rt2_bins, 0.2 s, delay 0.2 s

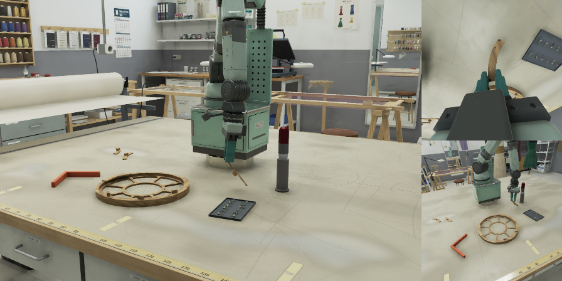R 283 158 109, 5 -7 -100, 76 65 -1, 18. Camera 1460 827 465, -83 -52 -22, -53 85 0

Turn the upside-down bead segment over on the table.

0 126 127 129 118 121 102 217
